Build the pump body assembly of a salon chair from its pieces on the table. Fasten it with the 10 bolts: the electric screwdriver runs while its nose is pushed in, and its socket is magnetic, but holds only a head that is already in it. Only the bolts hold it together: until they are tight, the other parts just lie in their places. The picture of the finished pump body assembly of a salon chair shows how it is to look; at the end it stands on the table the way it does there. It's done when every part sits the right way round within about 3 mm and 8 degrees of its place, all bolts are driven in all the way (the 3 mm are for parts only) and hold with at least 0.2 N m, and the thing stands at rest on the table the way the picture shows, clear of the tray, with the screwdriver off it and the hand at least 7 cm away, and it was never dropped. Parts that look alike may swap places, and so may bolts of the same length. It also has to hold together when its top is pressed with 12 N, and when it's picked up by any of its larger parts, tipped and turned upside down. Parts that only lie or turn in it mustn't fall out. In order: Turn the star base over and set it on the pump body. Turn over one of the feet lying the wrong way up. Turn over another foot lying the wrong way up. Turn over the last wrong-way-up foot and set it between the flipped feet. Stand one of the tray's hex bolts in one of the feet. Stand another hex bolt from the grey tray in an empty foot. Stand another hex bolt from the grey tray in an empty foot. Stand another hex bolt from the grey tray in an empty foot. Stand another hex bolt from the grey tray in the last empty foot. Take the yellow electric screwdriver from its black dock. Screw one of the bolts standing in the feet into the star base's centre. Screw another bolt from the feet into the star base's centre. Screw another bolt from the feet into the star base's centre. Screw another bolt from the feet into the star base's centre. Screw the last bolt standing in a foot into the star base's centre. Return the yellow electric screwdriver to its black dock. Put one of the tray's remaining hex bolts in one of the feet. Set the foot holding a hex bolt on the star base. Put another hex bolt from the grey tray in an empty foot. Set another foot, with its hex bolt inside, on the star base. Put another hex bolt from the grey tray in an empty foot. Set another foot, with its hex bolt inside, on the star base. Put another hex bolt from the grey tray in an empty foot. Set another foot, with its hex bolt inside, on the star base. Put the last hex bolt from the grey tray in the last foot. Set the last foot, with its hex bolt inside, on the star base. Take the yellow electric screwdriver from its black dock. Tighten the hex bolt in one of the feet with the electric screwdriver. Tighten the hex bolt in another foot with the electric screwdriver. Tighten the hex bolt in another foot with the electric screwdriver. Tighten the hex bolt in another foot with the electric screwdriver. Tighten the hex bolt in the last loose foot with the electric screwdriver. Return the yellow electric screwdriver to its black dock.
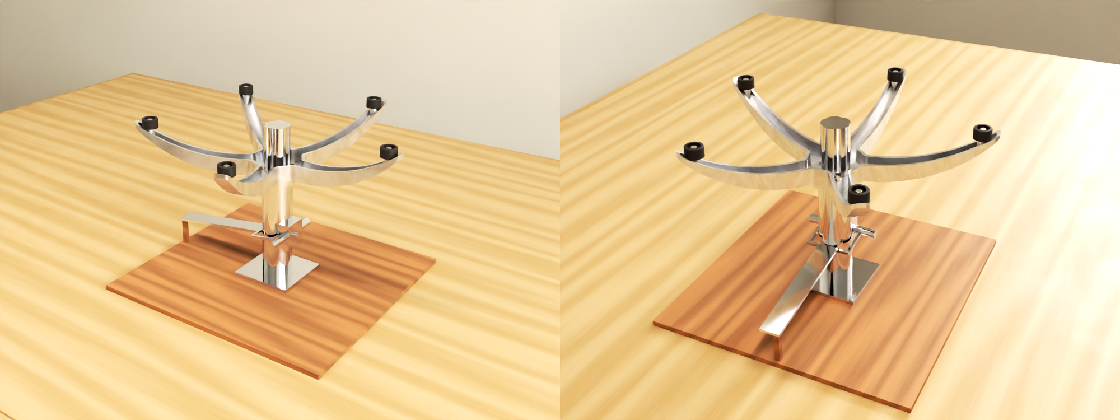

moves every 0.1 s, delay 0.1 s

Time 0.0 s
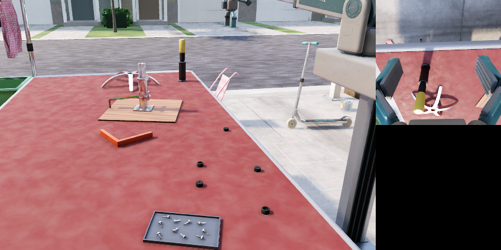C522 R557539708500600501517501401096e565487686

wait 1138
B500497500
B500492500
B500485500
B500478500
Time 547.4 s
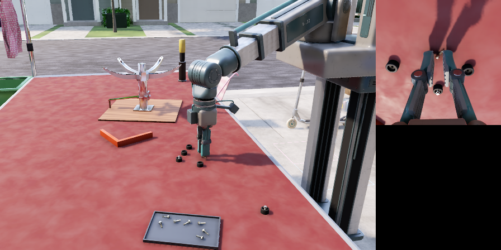C522 R513608475500600500540500408012e531545491

R498500501500456500500
R498500501499456500500
R498500501499455500500
R498500501499455500500
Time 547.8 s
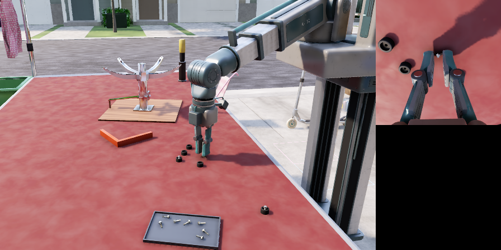C522 R513608476500600500582500443012e530545492

R498500501500455500500
R498500501500456500500
R498500501500456500500
R498500501500455500500
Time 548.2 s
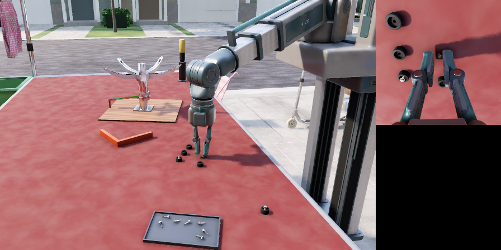C522 R512608476500600500598500482012e530545492

R498500500499455500500
R498500500499455500500
R498500500499455500500
R498500500500455500500
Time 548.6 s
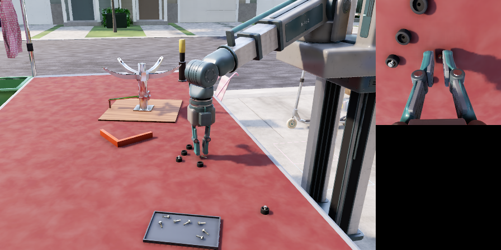C522 R511608477501600499593500537012e529545492

R499500500500455500500
R498500500500456500500
R498500500499456500500
R497500500499457500500
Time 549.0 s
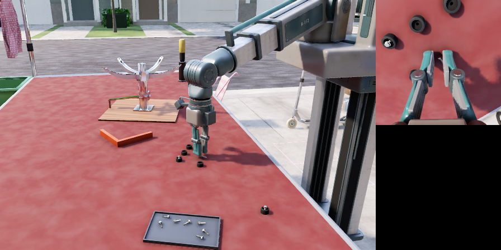C522 R511608477501600500569500572012e528545492

R498500500499462500500
R498500500499474500500
hold
R500500500500495500500
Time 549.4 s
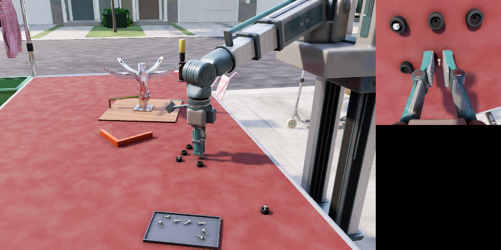C522 R510608477501600499536501593012e527546492

hold
hold
hold
hold
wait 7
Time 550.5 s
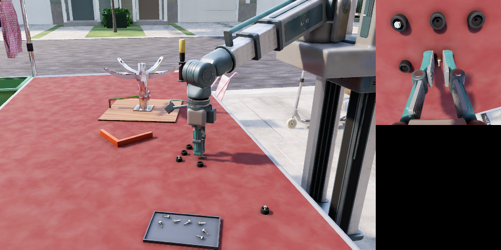C522 R510608477501600499535501594012e527546492

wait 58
R500500500500500500503
R499501500
R499502501500501500500
R499504501500501500495
R500506500
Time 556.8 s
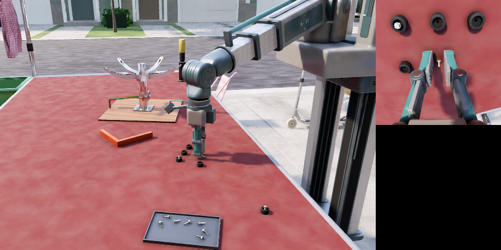C522 R510608477501600499535501594015e527546492

R500507500
R500507500500500500505
hold
R500503500
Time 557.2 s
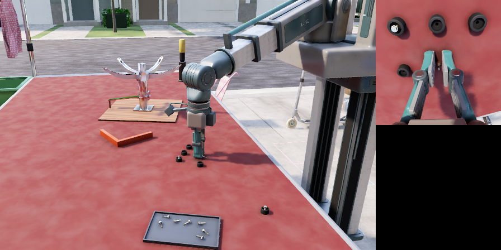C522 R510610477501600499536501593010e527547492

R500502500
R500501500500500500490
hold
hold
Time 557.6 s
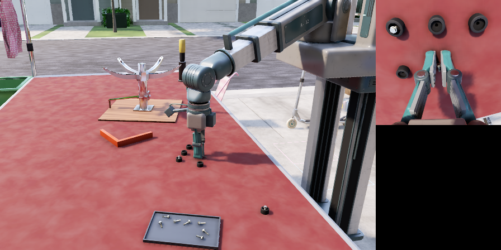C522 R510610477501600499536500593006e527548492

hold
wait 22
R499497500502501502500
R499490500505501506500
R498485501511501512500
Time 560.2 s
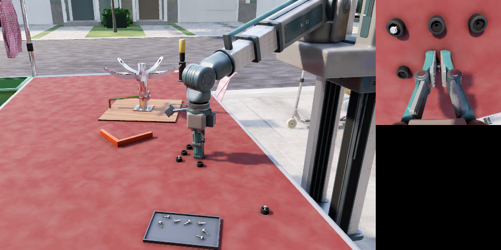C522 R510610477500600500536500593006e527548492

R497484502517502520500
R496487503521502527500
R495489503522502532500
R495489503521501535500
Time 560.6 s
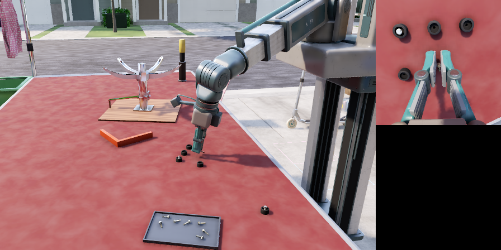C522 R509606477479596517539492592006e535545485

R494489502519501537500
R494489502517499538500
R494489501514497539500
R494490502512495539500
